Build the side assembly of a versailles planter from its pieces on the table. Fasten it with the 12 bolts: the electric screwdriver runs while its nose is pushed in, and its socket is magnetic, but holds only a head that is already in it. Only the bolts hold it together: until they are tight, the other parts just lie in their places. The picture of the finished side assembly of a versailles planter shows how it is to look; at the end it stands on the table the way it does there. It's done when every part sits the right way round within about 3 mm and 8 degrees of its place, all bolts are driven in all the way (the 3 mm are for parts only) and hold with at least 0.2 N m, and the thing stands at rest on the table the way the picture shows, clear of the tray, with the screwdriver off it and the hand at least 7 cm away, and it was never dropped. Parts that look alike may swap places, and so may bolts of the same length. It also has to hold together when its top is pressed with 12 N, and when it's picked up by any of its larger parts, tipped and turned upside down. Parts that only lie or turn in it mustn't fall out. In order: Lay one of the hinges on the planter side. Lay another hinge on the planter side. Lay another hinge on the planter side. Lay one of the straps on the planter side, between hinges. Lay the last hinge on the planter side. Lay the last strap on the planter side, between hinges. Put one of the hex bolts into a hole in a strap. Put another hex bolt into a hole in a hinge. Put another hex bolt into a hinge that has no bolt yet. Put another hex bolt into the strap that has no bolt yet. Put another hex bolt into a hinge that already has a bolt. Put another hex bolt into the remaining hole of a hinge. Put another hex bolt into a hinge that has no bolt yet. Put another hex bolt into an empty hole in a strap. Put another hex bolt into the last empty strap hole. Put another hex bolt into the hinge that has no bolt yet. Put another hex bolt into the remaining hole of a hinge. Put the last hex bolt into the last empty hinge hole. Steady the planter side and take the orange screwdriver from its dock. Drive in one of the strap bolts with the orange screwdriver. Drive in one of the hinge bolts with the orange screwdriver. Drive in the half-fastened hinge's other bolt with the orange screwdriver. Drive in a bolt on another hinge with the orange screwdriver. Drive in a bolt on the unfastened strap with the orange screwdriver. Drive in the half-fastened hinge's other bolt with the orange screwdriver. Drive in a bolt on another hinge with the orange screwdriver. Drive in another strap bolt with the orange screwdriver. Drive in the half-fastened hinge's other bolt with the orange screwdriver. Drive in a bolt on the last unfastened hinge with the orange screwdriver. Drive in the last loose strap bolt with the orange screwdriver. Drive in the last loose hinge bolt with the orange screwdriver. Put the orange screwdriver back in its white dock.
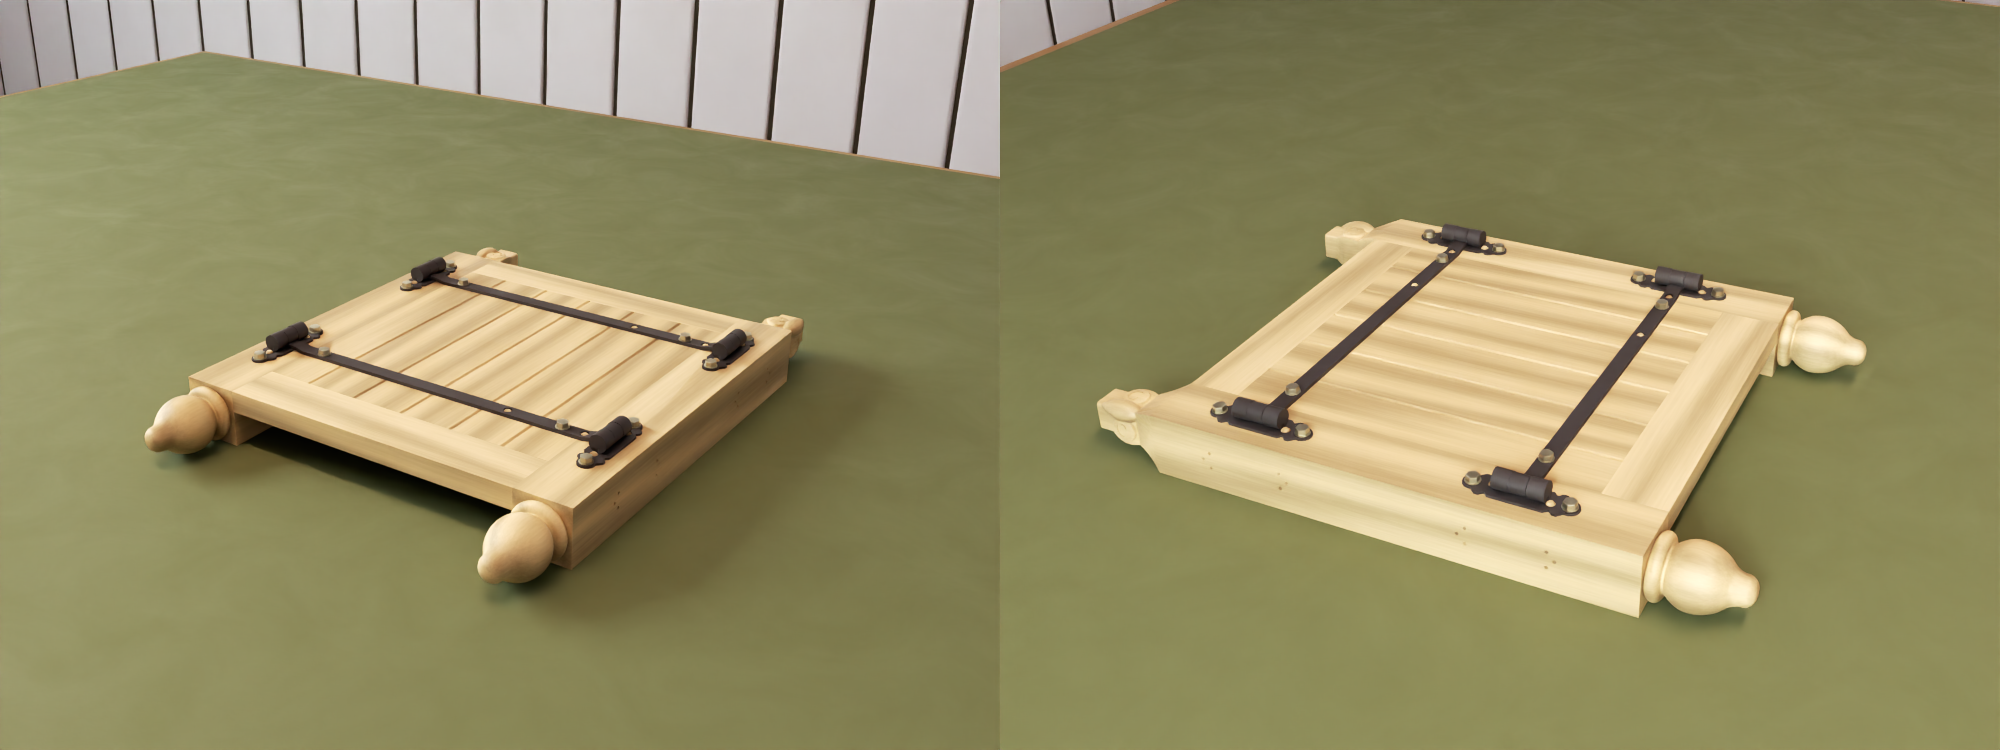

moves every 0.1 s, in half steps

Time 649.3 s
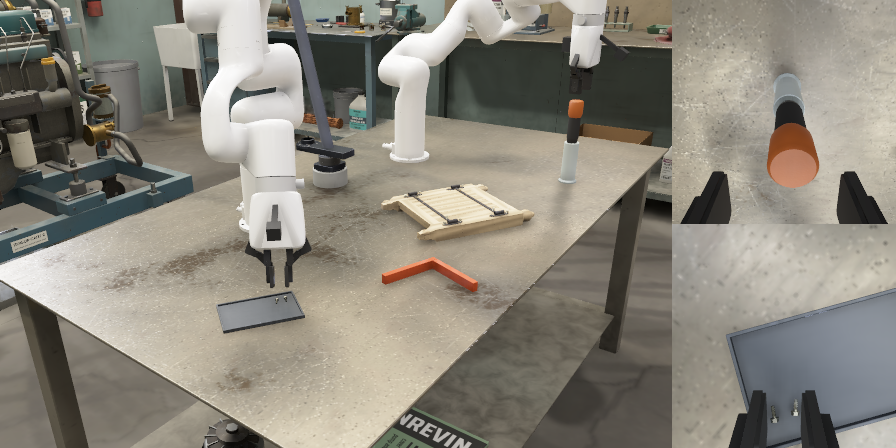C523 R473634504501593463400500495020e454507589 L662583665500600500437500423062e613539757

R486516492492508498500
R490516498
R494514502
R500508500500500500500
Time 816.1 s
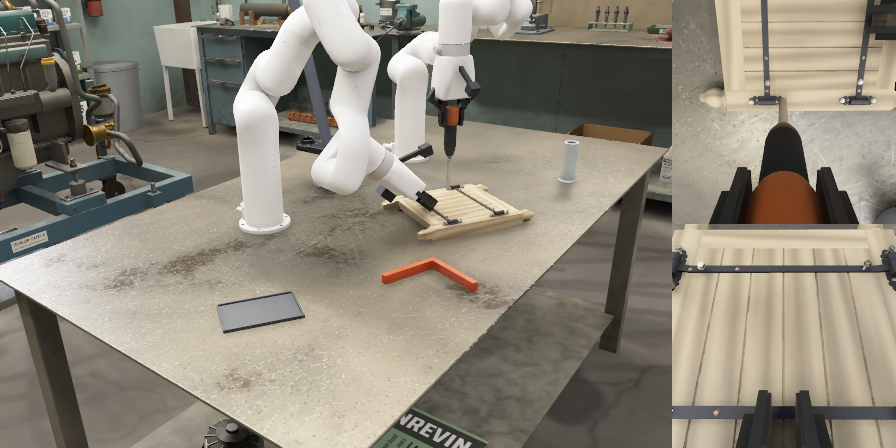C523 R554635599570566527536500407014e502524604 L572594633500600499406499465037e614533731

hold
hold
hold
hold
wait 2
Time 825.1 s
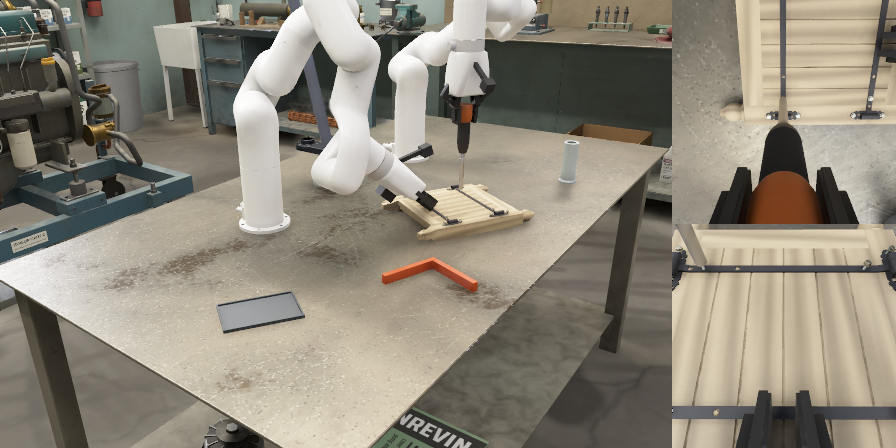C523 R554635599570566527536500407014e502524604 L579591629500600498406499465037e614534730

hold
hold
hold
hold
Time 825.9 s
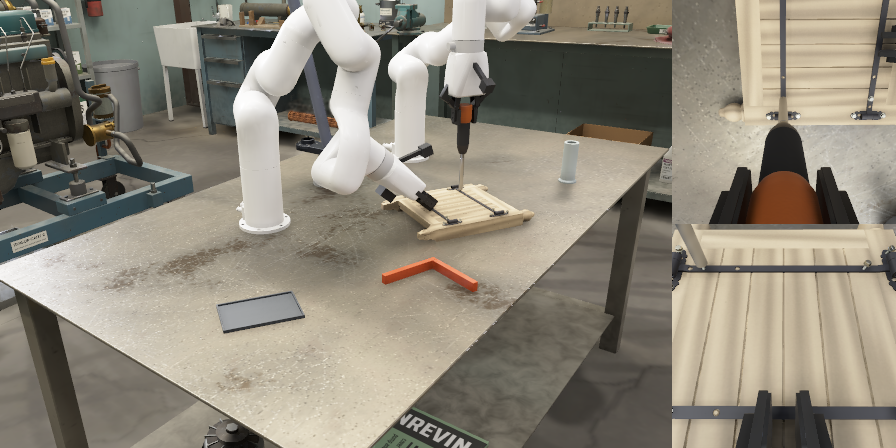C523 R554635599570566527536500407014e502524604 L579592629500600498406499465037e614534730

hold
hold
hold
hold
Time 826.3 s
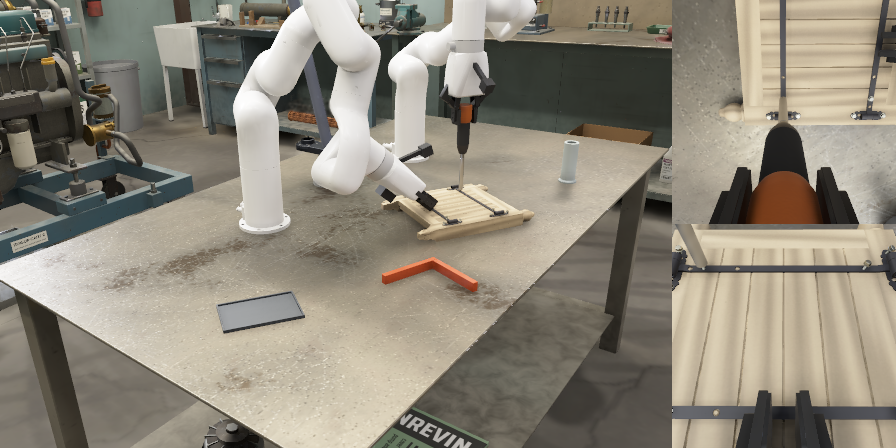C523 R554635599570566527536500407014e502524604 L579592629500600498406499465037e614534730

hold
hold
hold
hold
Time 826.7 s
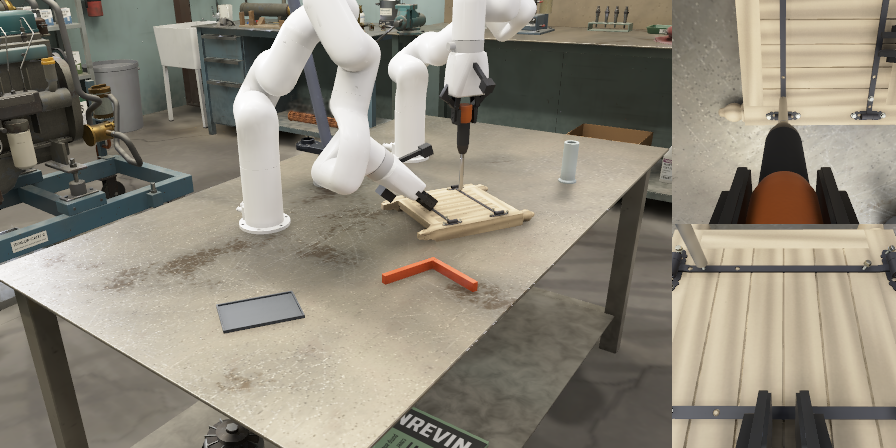C523 R554635599570566527536500407014e502524604 L579592629500600498406499465037e614534730

hold
hold
L500500500
L500504500
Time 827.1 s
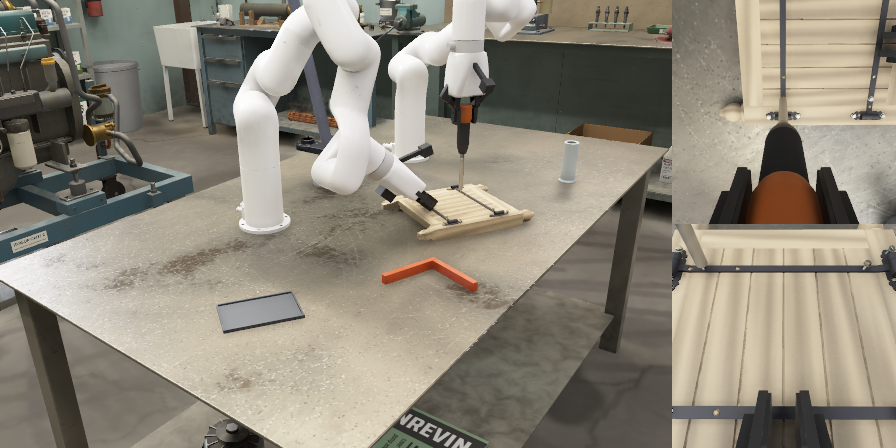C523 R554635599570566527536500407014e502524604 L579592629500600498406499465037e614534730

L500508500
L500510500
L500514502
L500512502
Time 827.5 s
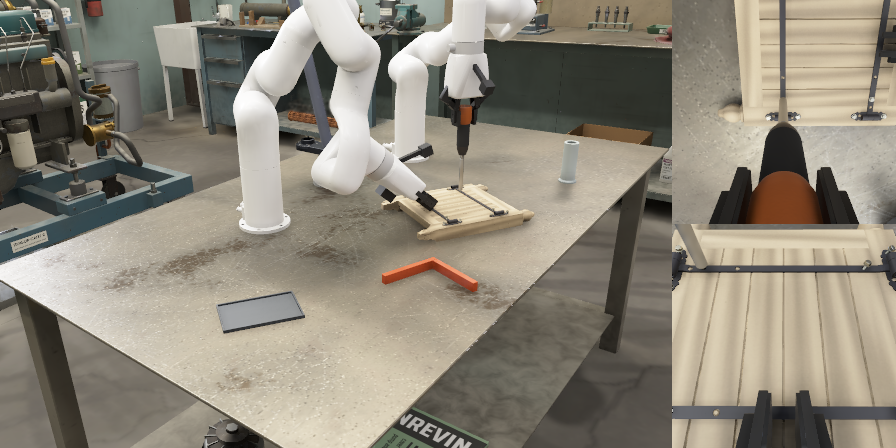C523 R554635599570566527536500407014e502524604 L579593629500600499406499465037e614534730

L500512502
hold
L500512502
hold
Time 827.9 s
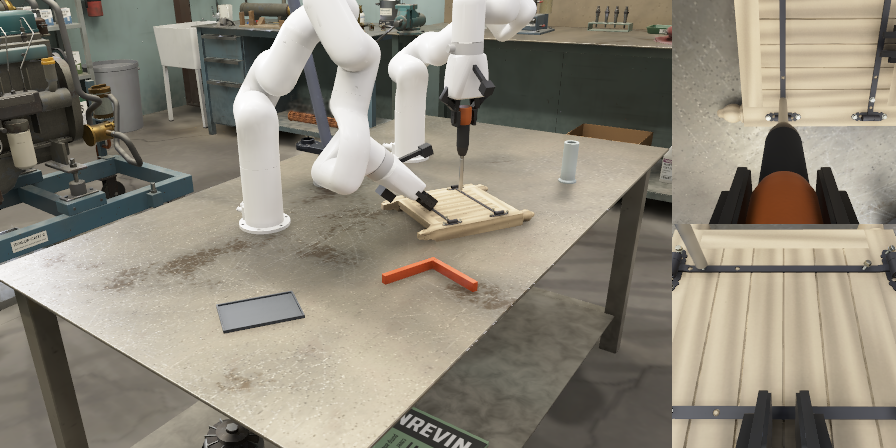C523 R554635599570566527536500407014e502524604 L579593629500600499406499465037e614534730

hold
hold
L502510500
hold
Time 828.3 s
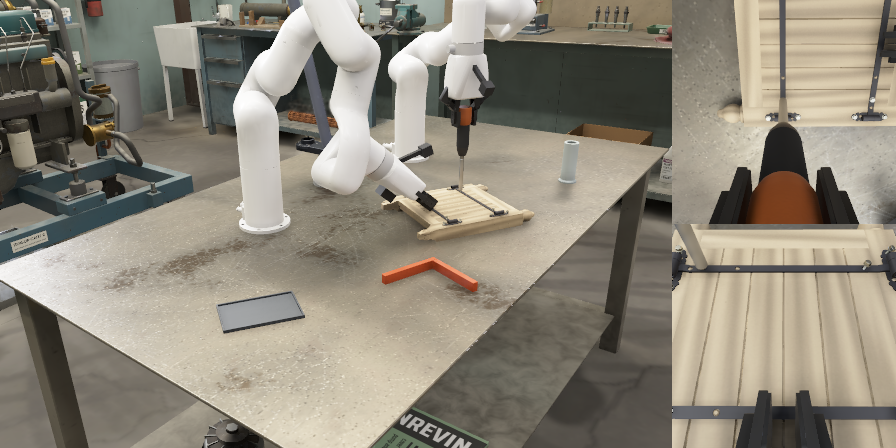C523 R554635599570566527536500407014e502524604 L579593628500600499406499465037e614534730

hold
L500510502
hold
hold
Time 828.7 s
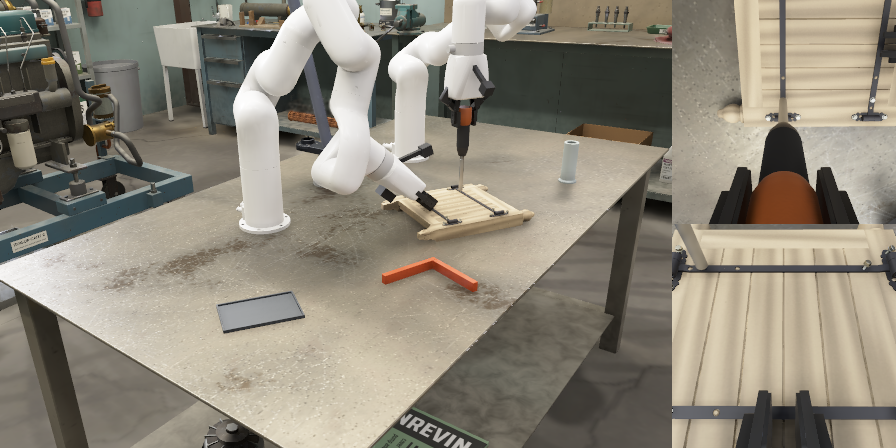C523 R554635599570566527536500407014e502524604 L579593628500600499406499465037e614534729

hold
hold
hold
L500512502
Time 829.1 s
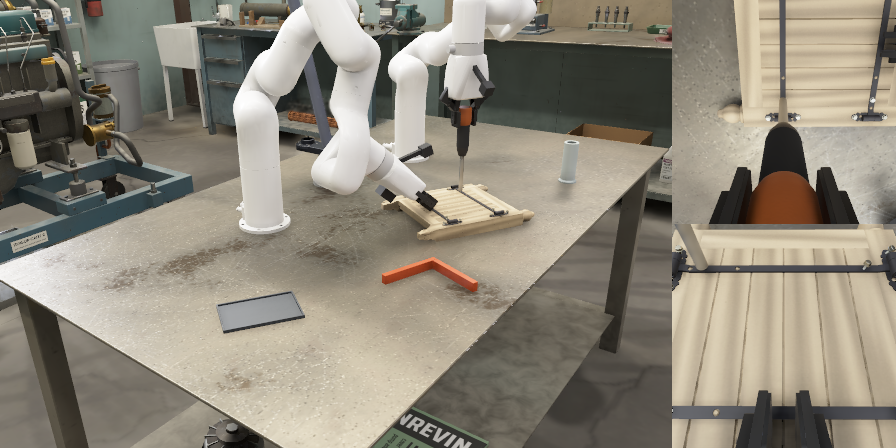C523 R554635599570566527536500407014e502524604 L579593628500600499406499465037e614534729

L500514502
hold
L502514502
hold
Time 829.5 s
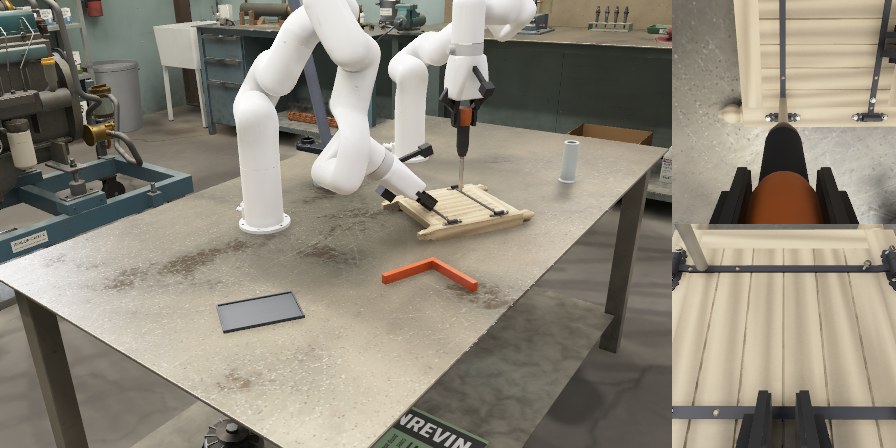C523 R554635599570566527536500407014e502524604 L579593628500600499406499465037e614534729

L502516502
hold
hold
hold
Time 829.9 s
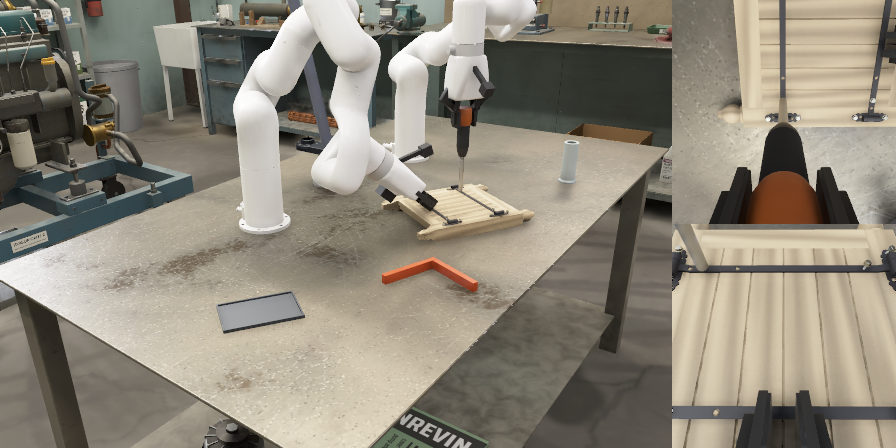C523 R554635599570566527536500407014e502524604 L579593628500600499406499465037e614534729

hold
L500516502
hold
hold
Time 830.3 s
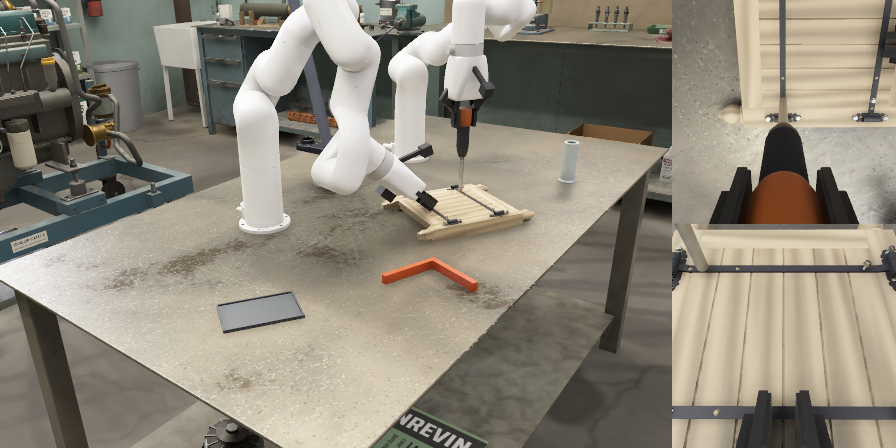C523 R554635599570566527536500407014e502524604 L579594628500600499406500465037e614534729

hold
hold
hold
hold
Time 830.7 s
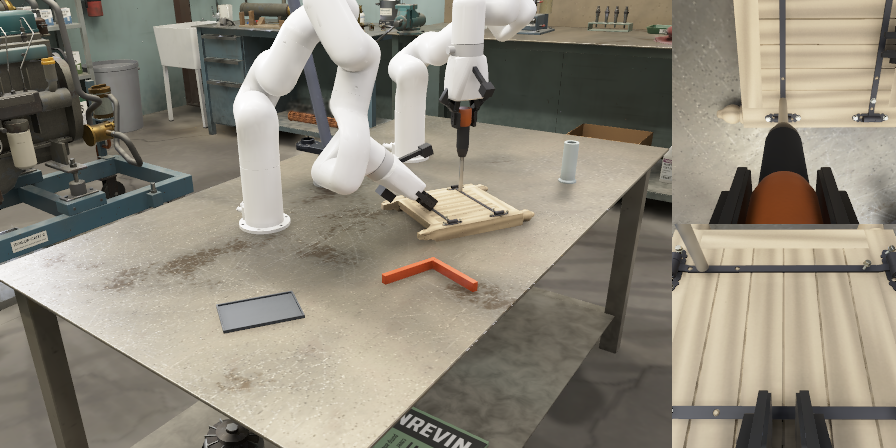C523 R554635599570566527536500407014e502524604 L579594628500600499407500464037e614534729

hold
hold
hold
hold
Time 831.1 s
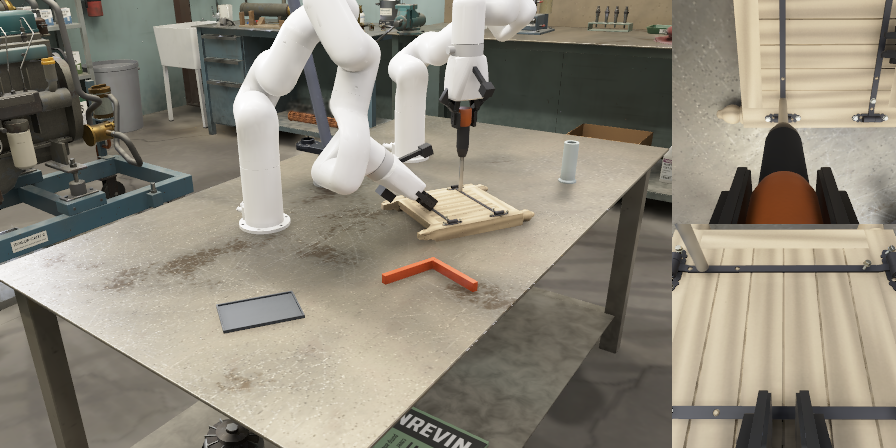C523 R554635599570566527536500407014e502524604 L579594628500600499406500465037e614534729

hold
hold
hold
L502506502
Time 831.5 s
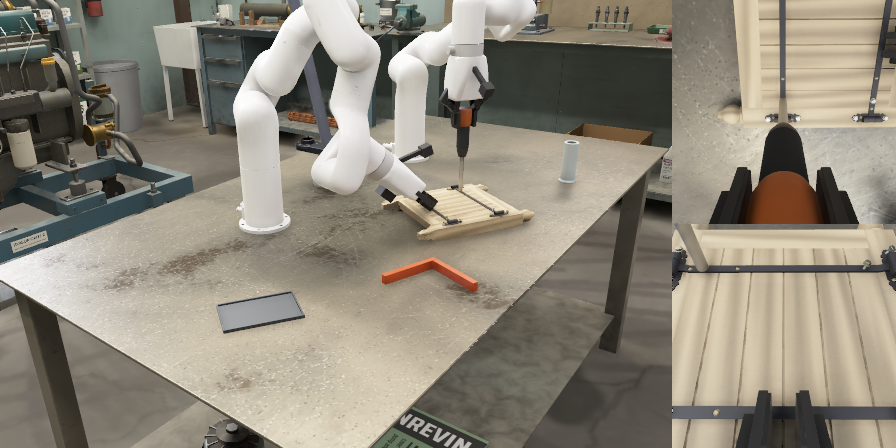C523 R554635599570566527536500407014e502524604 L579594628500600499406500465037e614534729

L502488502
L506474508
L510468518
L513470522e505506524
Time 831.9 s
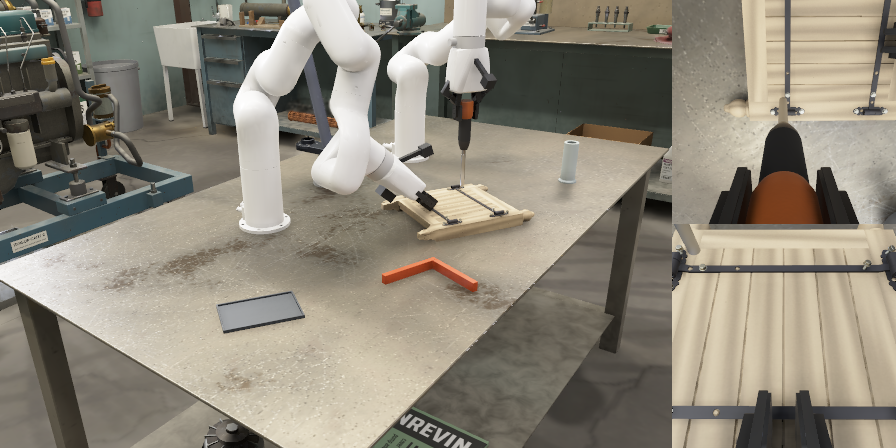C523 R554635599570566527536500407014e502524604 L580588631500600498406499465037e614534732

L513488524
L513502522500500500500
L508502516
L506502510
